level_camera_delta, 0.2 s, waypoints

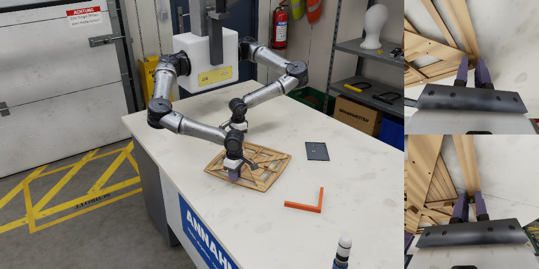R 84 868 1120, 0 100 1, -56 1 -83, 17. L 124 867 1416, 0 100 0, -40 0 92, 17. Base. Camera 896, -3 51 86, 100 6 0

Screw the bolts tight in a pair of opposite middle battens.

R500500500500500500489 L500494500 B500500500
